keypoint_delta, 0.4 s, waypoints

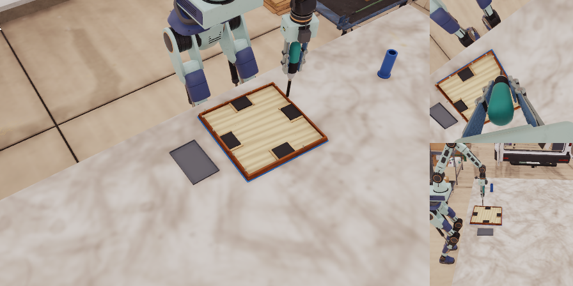R 239 933 1075, 0 100 1, 96 0 27, 35. Base. Camera 1099, -1 78 63, 100 1 0

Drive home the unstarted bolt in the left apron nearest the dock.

R502500500533500509467500491 B500500500
